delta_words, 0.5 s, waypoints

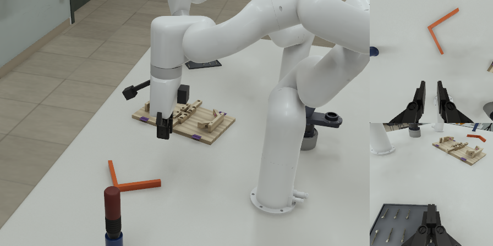R 55 825 1996, 25 55 -80, -94 -5 -34, 0. L -24 666 1097, 0 100 0, 24 0 97, 22. Camera 896, 2 51 86, 100 -4 0

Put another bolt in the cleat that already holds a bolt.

R left 11 down 10 away 35 tipnear 1 ccw 4 open 12 L right 0
